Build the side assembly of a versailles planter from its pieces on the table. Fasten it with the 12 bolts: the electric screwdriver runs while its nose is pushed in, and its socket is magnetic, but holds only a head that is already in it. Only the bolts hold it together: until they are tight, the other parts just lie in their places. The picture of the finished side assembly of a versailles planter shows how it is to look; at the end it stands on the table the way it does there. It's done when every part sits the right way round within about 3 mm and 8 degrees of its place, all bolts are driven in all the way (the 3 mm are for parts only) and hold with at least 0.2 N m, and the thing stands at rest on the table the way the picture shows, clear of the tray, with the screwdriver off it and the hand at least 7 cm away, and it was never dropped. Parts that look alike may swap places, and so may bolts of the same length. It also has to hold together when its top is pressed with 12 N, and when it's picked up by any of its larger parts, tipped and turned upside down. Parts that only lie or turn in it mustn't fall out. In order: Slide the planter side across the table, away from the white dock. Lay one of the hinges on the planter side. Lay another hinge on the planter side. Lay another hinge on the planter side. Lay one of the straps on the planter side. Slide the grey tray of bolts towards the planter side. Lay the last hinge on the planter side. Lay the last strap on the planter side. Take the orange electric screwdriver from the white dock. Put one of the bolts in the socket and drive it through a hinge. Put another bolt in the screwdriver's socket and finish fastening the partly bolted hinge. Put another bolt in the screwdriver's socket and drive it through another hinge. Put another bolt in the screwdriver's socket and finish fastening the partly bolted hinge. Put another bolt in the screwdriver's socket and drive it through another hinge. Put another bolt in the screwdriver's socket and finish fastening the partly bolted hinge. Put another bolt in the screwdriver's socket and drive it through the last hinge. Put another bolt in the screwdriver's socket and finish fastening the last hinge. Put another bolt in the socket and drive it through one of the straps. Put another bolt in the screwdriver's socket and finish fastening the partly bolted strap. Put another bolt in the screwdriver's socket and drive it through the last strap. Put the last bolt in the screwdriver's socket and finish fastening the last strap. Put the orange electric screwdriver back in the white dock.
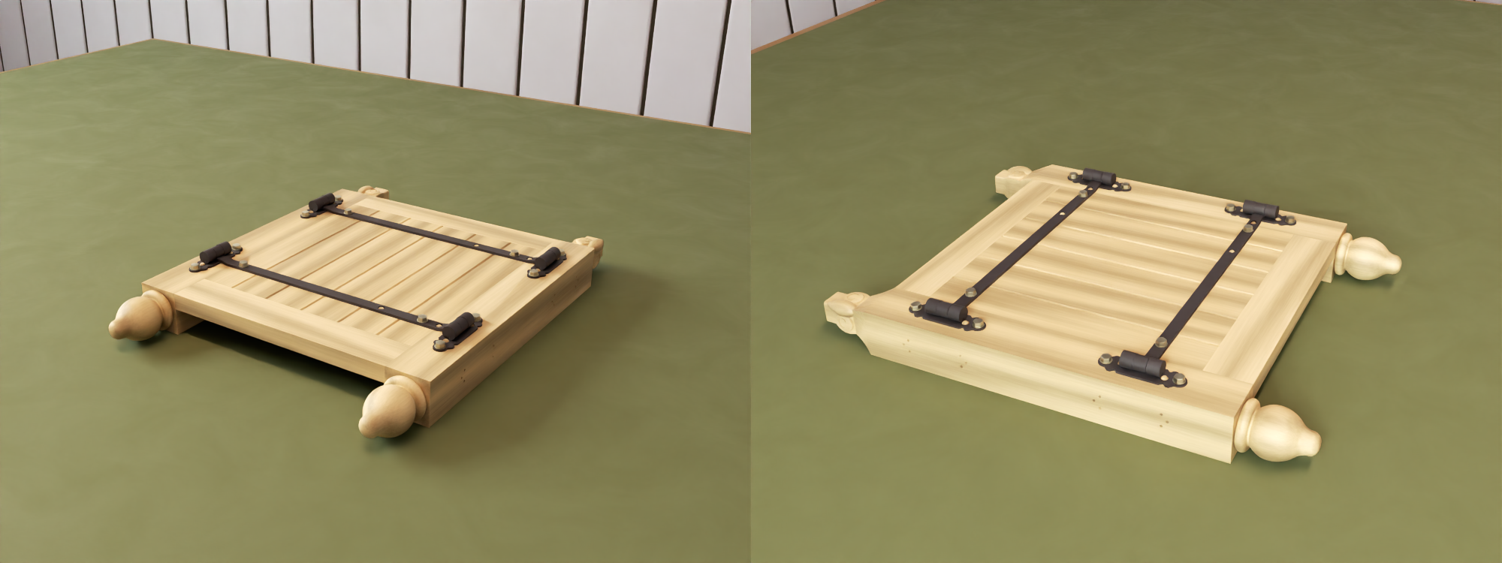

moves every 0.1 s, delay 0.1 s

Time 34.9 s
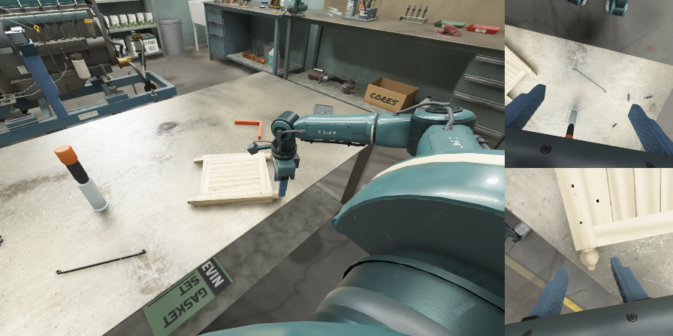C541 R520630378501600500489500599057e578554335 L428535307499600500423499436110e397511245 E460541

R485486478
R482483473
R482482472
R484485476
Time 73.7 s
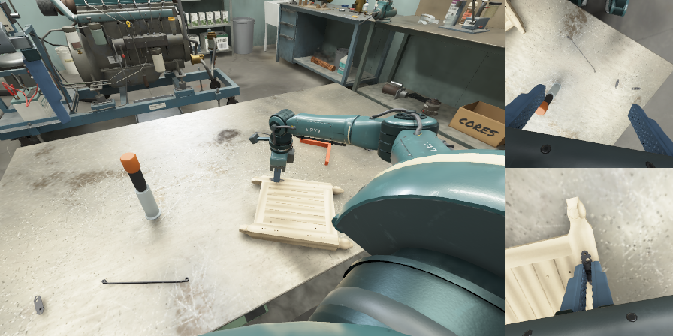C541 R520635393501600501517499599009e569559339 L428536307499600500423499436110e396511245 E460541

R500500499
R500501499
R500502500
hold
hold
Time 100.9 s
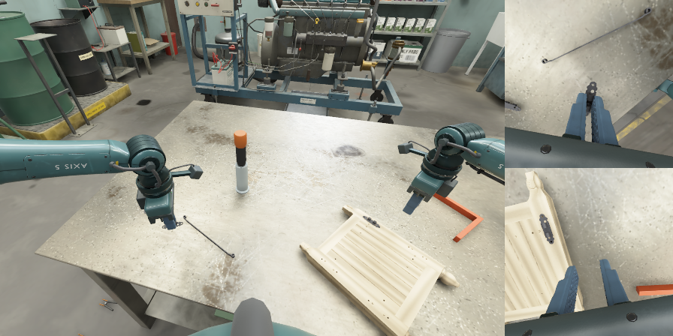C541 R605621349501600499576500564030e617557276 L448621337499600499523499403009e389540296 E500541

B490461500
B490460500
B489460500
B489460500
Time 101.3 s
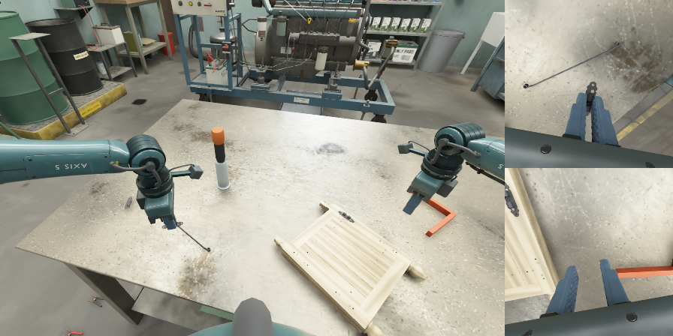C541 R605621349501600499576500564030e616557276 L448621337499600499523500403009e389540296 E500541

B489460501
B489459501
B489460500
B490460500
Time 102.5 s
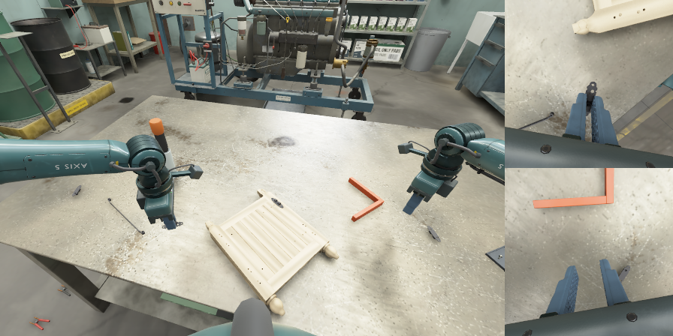C541 R605621349501600499576500564030e617557276 L448621337499600499523500403009e389540296 E500541

B493473500
B493475500
B494477500
B494479500
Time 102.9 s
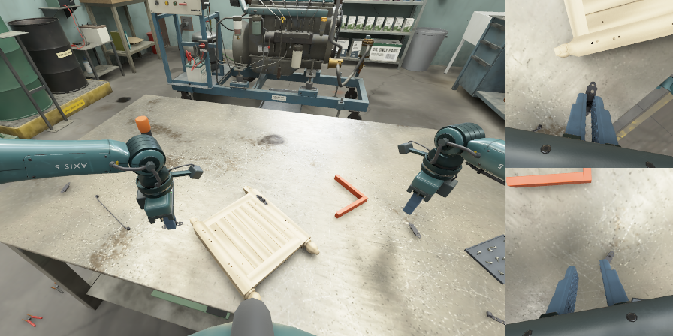C541 R605621349501600499576500564030e617557276 L448621337499600499523500403009e390540296 E500541

B495482500
B496484500
B497487500
B497490500
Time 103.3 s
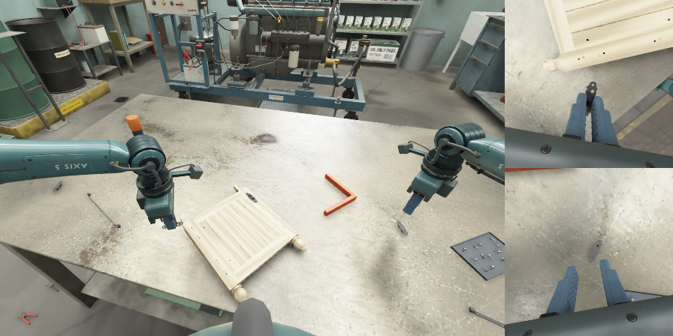C541 R605621349501600499576500564030e618557276 L448621337499600499523500403009e391540295 E500541

B498492500
B499495500
hold
hold
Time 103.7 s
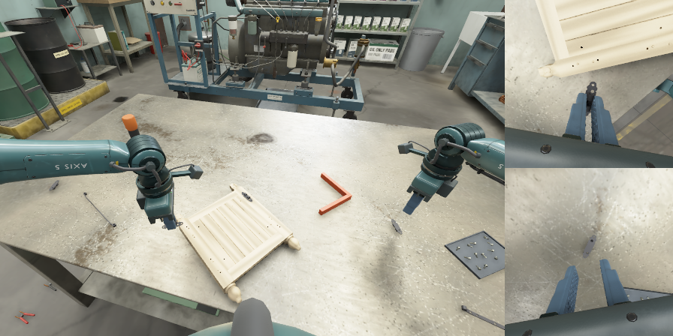C541 R605621349501600499576500564030e618557276 L448621337499600499523500403009e391540295 E500541

hold
hold
L500500500
hold
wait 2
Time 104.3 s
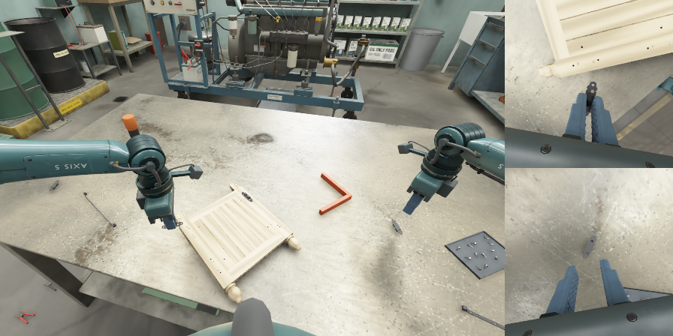C541 R605621349501600499576500564030e619557276 L448621337499600499523500403009e391540295 E500541

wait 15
R500500500500500500503
R500502501499504500500
R501504501498509500507
R501507503496517500500
R502510504493525500510
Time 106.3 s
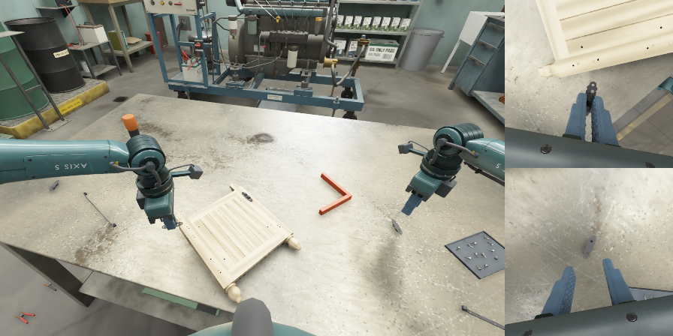C541 R605622349501600498580501560040e618557277 L448621337499600499523500403009e391540295 E500541

R502513505491532499500
R503515505490538497507
R503516505491535496500
R502517505493528496500
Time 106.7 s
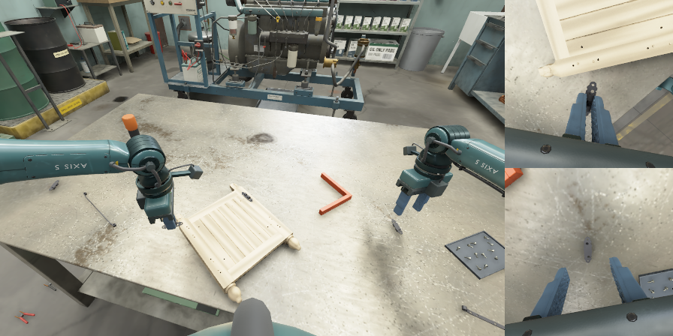C541 R606627351498599485598504518056e611560284 L448621337499600499523500403009e391540295 E500541

R502517505496517497500
R502516504498508498500
R501511502
hold
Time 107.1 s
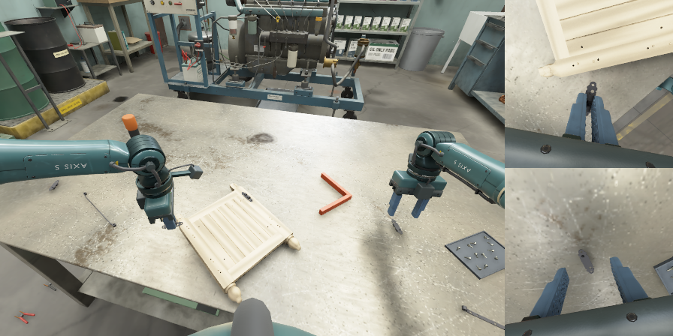C541 R606634352497598478599501489056e603563291 L448621337499600499523500403009e391540295 E500541

hold
hold
hold
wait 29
R500500500500500500503
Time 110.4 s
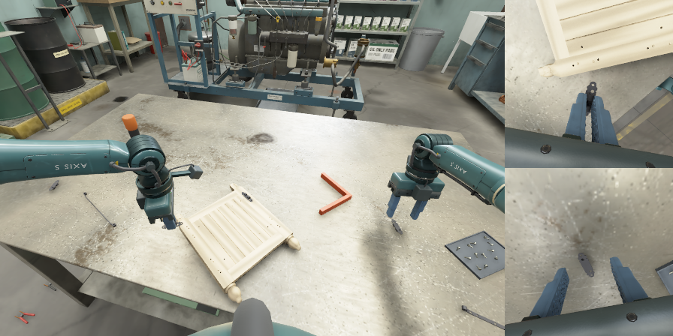C541 R606635352497598478599500489056e602564291 L448621337499600499523500403009e391540295 E500541

R499502499502498500500
R496505497505496500496
R493508494509494500500
R490509491513491500496
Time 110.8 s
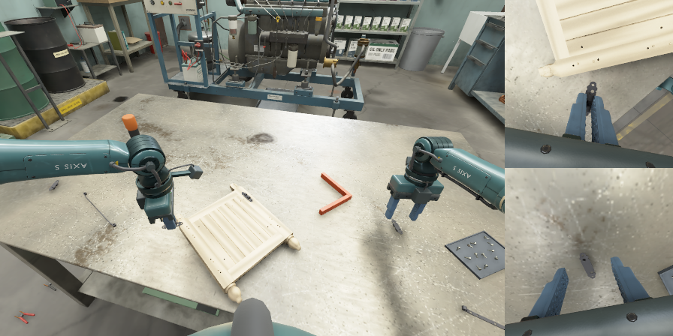C541 R605637352498599483600501493055e605564289 L448621337499600499523500403009e391540295 E500541

R490510491512491500495
R492510494508494500500
R495510497504497500500
R497509499502499500500
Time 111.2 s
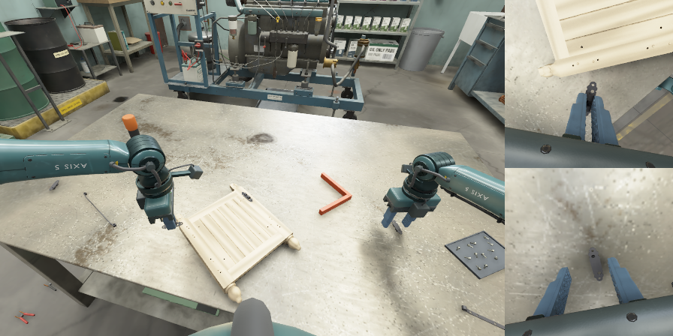C541 R602641349500600498600500504050e613566279 L448621337499600499523500403009e391540295 E500541

R499507499
hold
R499501500
R496500501
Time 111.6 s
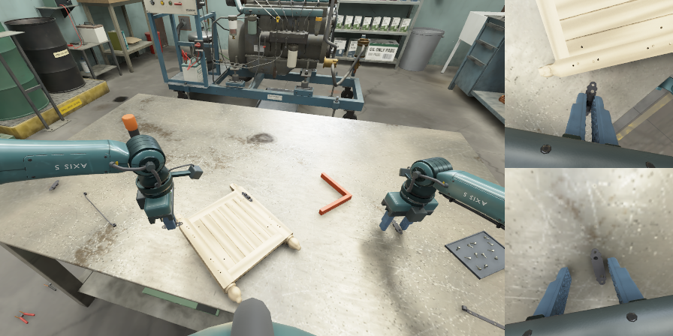C541 R601643348500600499600500504050e614567278 L448621337499600499523500403009e391540295 E500541

R494499500
R493499500
R494499500
R494499500
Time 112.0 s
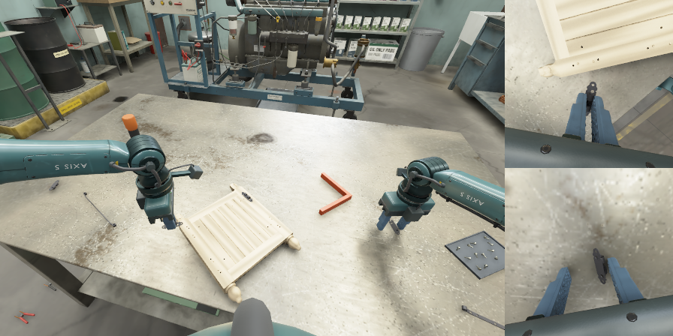C541 R599643348500600499600500504050e613567278 L448621337499600499523500403009e391540295 E500541

R493499500
R491499499
R490499499
R491499499
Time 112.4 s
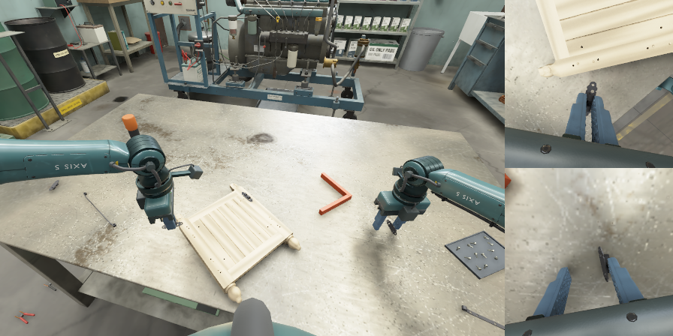C541 R596642348500600499600500504050e613567279 L448621337499600499523500403009e391540295 E500541

R492497500
R494495500499500500496
R503495504495500500500
R514497509488500500496
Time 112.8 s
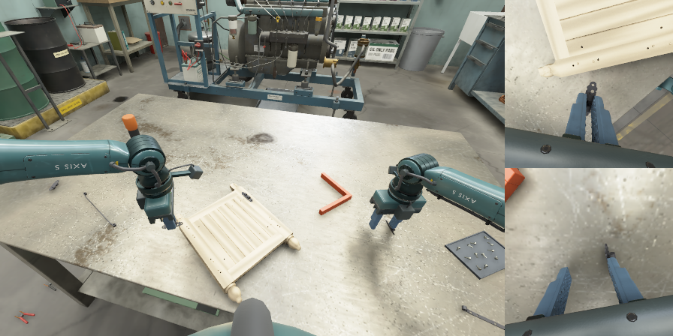C541 R593640348500600498600500504046e613567279 L448621337499600499523500403009e391540295 E500541

R517500511486500500496
R514500509488500499500
R509500505492500499496
R504499502
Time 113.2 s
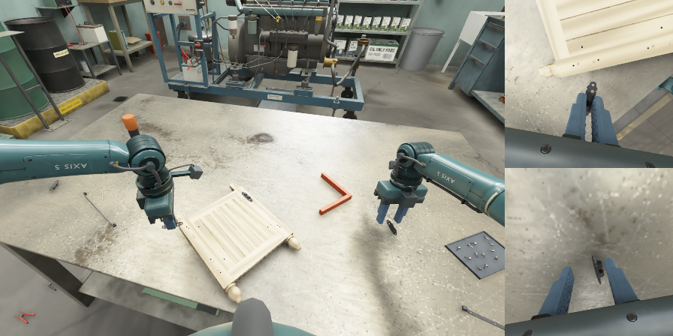C541 R599640352501598480600500504038e603566290 L448621337499600499523500403009e391540295 E500541

R501500501499499500496
hold
hold
hold
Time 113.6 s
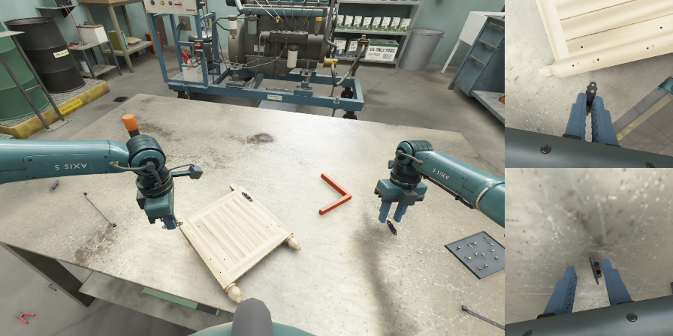C541 R600640353500597478600501505034e600566292 L448621337499600499523500403009e391540295 E500541

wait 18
R500500499501500500507
R498500496506500500500
R496500493511501500513
R494500490513501501500
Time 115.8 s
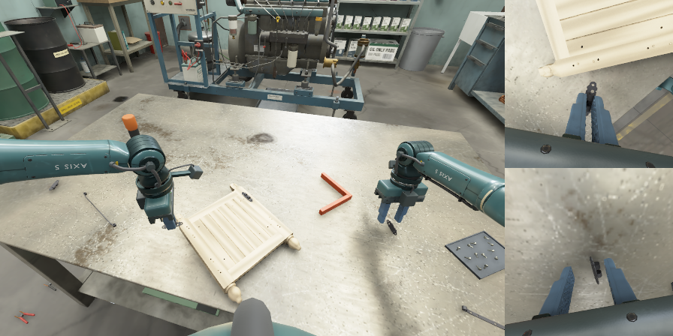C541 R599640352501598481600500505041e603566290 L448621337499600499523499403009e391540295 E500541

R492501490513500501500
R494506494509500501500
R497509498
R499507500
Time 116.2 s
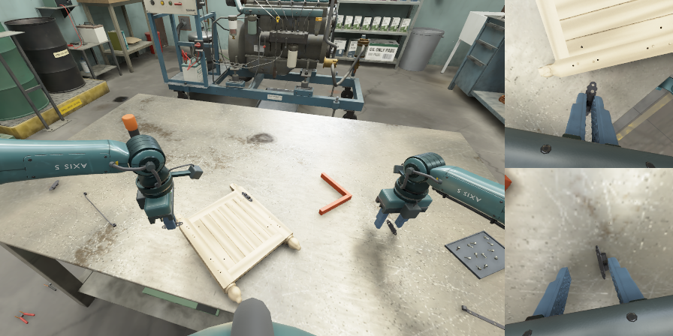C541 R597641349500600499600500504050e613566279 L448621337499600499523500403009e391540295 E500541

R499503500
R496501499
R492501499
R490500499
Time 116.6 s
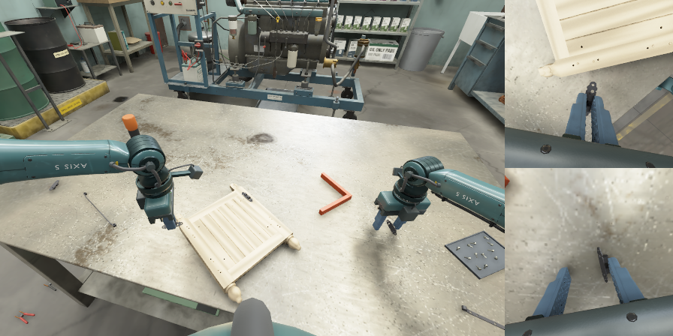C541 R596642349500600499600500504051e613567279 L448621337499600499523500403009e391540295 E500541

R489500499
R492496500
R495494501499499500496
R506495506493500500500
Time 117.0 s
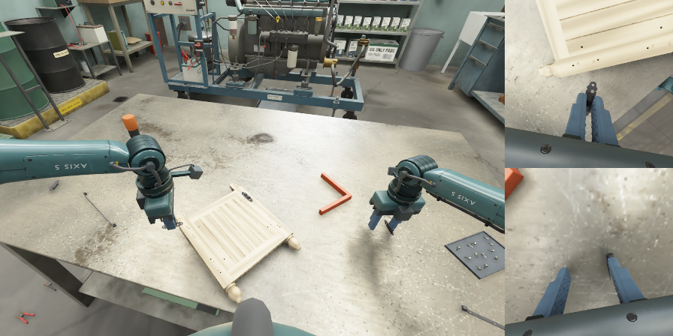C541 R592641348500600499600500504050e612567279 L448621337499600499523500403009e391540295 E500541

R515497510487500500496
R516499511486500500496
R513500508488500499500
R507499504493500499496
